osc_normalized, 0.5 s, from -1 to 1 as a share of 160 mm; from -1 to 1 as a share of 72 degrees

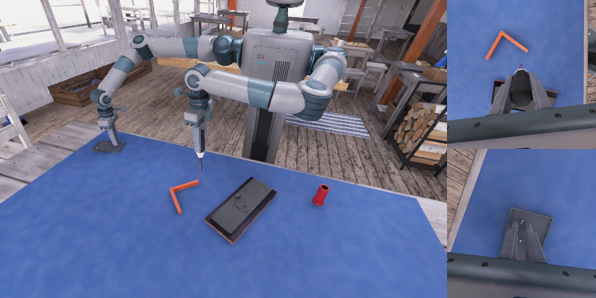R 378 -756 27, 0 0 -100, 94 35 0, 14. L 526 -194 248, 0 0 -100, -100 6 0, 32. Base. Camera 1121 57 726, -77 -20 -61, -29 96 4

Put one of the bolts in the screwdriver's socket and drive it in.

[0.001, -0.002, -0.057, -0.005, 0.001, 0.006, 0.78, 0.000, 0.000, 0.000, 0.000, 0.000, 0.000, 0.65, 0.000, 0.000, 0.000]
